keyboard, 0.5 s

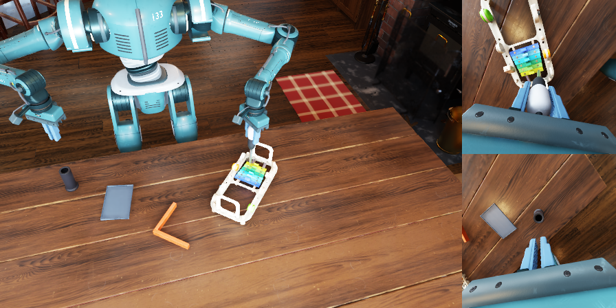R -555 831 863, 0 100 0, -95 0 32, 8. L 96 897 943, 0 100 0, -55 0 84, 34. Base. Camera 1074, 2 72 69, 100 -2 0

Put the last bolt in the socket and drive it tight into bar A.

L> a1 r18 s2 x34
